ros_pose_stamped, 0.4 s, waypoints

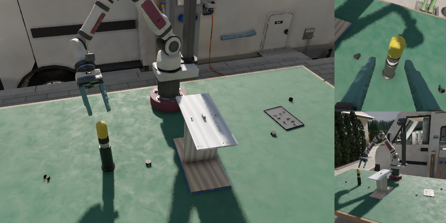R 275 -317 202, 78 14 -61, 22 -97 5, 50. Camera 1079 -308 745, -78 22 -58, 27 96 0
pose: {position: {x: 0.2752, y: -0.3166, z: 0.2018}, orientation: {x: -0.890, y: -0.109, z: -0.443, w: 0.025}}
gripper: {position: 0.0501}

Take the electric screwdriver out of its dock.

pose: {position: {x: 0.3058, y: -0.3222, z: 0.1808}, orientation: {x: -0.874, y: -0.039, z: -0.484, w: 0.022}}
